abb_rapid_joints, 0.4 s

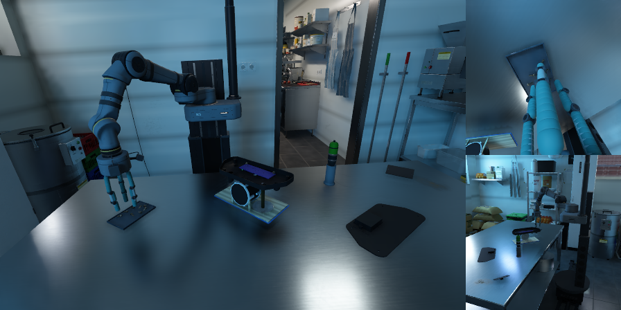R joints 26 5 64 87 -8 34 -33, 555 -288 49, 0 1 -100, -13 -99 0, 53. Torso joints 817. Base. Camera 1294 107 512, -93 3 -37, 5 100 -5
MoveAbsJ [26.4,5.4,63.8,87.0,-8.3,34.0,-33.4], vmax, fine, tool0;
g_MoveTo 52.5;
Set_torso [817.4];
Set_base [0.0,0.0,0.0];

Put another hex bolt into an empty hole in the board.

MoveAbsJ [26.3,5.5,65.0,86.6,-8.0,33.1,-33.2], vmax, fine, tool0;
g_MoveTo 16.6;
Set_base [0.0,0.2,0.0];
